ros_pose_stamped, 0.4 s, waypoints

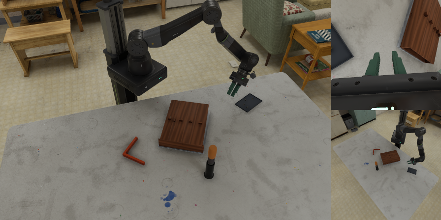R 558 260 100, 0 -68 -73, -39 -67 63, 26. Base. Camera 1118 -838 1172, -50 49 -71, 72 69 -3
pose: {position: {x: 0.5579, y: 0.2600, z: 0.1001}, orientation: {x: 0.911, y: -0.186, z: 0.073, w: 0.360}}
gripper: {position: 0.0258}
base: {forward: 0.0000, left: 0.0000, turn_left: 0.000}

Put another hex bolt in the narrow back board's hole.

pose: {position: {x: 0.6024, y: 0.3512, z: 0.0776}, orientation: {x: 0.903, y: -0.391, z: 0.075, w: 0.165}}
base: {forward: 0.0001, left: 0.0001, turn_left: 0.000}
